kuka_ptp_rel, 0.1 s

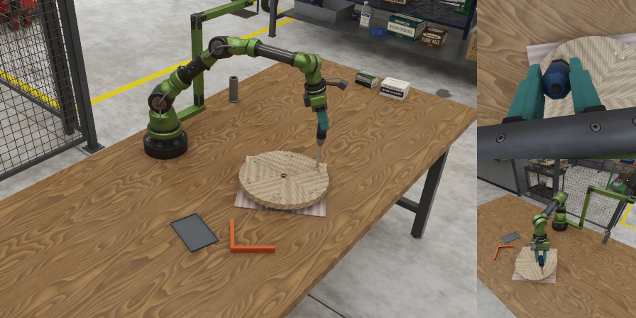R joints -33 42 -26 55 0 84 131, 550 225 232, 24 18 -95, 58 -82 -1, 31. Camera 1272 -1065 1079, -53 63 -57, 76 65 2

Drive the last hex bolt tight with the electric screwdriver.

PTP_REL {A1 -0.17, A2 -0.31, A3 -0.02, A4 0.53, A5 0.02, A6 -0.26, A7 0.07}
GRIP(0.0)
